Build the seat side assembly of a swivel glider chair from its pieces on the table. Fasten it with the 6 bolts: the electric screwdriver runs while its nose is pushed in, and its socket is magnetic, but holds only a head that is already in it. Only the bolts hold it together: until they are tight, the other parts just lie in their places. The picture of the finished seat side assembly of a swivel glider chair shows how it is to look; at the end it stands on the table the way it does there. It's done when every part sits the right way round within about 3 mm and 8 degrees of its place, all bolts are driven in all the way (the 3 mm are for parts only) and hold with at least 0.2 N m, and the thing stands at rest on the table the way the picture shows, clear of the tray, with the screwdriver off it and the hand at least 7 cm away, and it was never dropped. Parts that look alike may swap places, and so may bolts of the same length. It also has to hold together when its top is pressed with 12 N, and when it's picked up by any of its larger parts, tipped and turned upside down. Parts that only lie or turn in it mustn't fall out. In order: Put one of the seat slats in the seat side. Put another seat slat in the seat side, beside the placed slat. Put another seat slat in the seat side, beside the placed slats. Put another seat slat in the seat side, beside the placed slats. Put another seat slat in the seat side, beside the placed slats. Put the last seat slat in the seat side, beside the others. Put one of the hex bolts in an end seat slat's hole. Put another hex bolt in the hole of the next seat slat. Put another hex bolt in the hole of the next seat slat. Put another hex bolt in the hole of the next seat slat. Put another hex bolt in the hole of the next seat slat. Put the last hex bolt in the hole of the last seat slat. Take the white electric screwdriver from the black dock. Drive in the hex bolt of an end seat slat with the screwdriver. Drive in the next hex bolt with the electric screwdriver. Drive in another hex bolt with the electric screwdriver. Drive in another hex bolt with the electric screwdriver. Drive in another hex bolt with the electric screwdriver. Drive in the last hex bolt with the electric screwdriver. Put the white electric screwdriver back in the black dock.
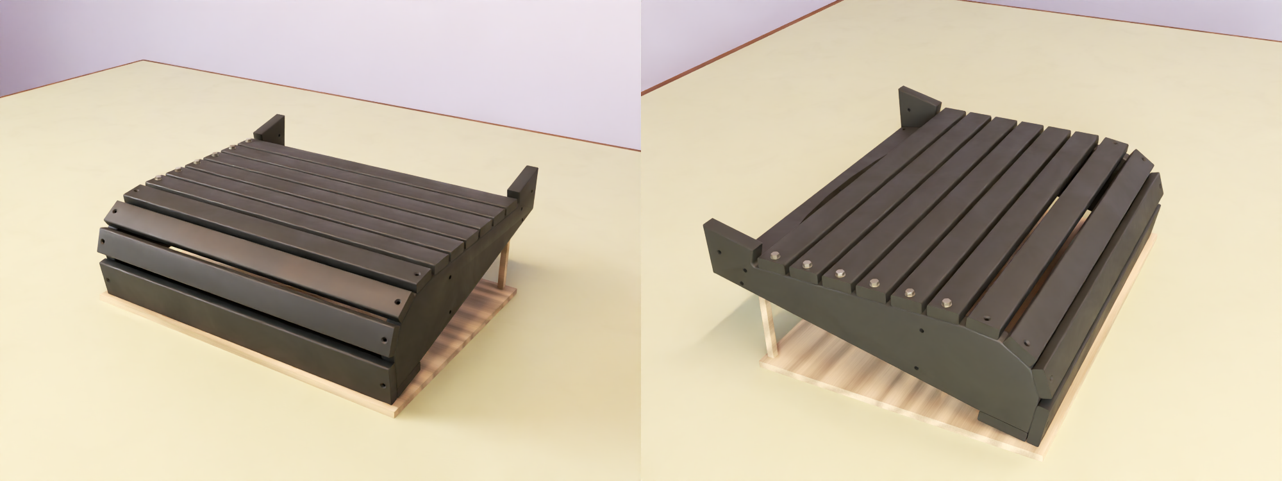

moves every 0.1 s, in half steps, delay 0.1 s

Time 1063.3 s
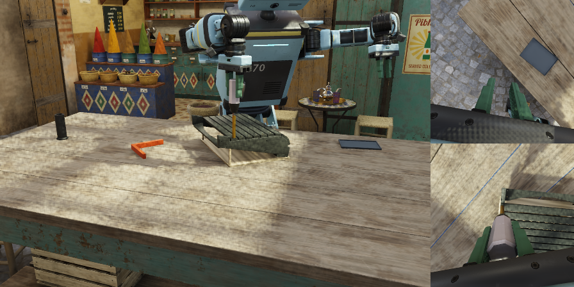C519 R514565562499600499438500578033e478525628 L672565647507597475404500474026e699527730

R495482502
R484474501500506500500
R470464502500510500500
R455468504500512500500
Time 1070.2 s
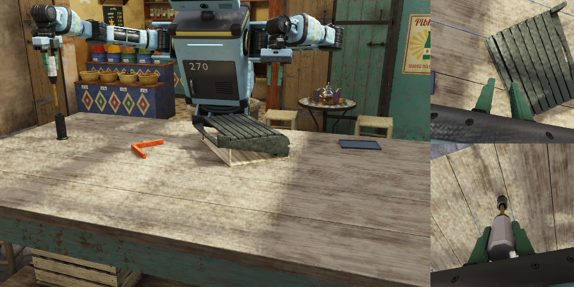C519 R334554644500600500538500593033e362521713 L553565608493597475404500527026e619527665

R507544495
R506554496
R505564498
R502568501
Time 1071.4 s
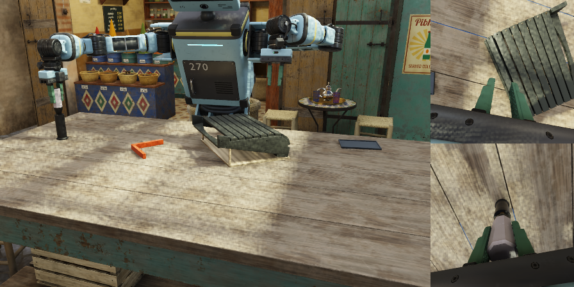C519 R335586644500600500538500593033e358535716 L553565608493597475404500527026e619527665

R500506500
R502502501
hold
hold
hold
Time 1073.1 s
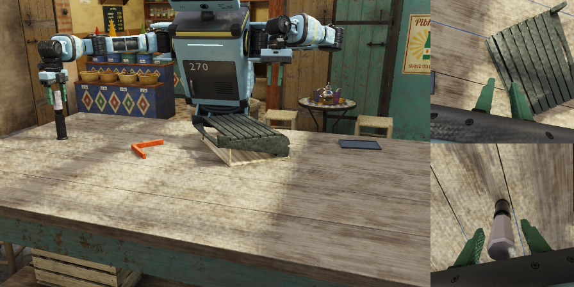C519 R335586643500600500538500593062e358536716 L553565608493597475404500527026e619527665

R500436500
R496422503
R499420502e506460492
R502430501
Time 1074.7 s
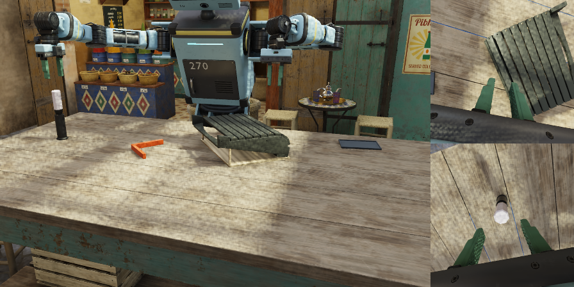C519 R335561644500600500538500593062e360525714 L553565608493597475404500527026e619526665

done
